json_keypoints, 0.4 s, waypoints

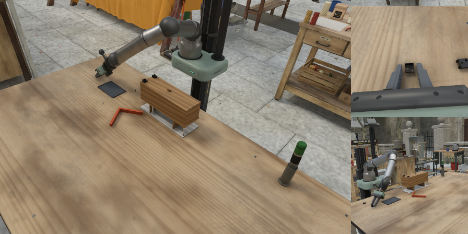R 572 -262 776, 11 -70 -71, -99 -16 0, 30. Base. Camera 1247 1006 1620, -57 -51 -65, -70 71 6
{"arm": {"points": [559.1, -178.2, 860.4, 597.1, -258.1, 775.5, 547.9, -266.0, 775.6]}, "base": [0.0, 0.0, 0.000]}

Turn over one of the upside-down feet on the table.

{"arm": {"points": [559.3, -179.6, 867.9, 597.0, -259.5, 783.0, 547.7, -267.4, 783.2]}, "base": [0.0, -0.1, 0.000]}
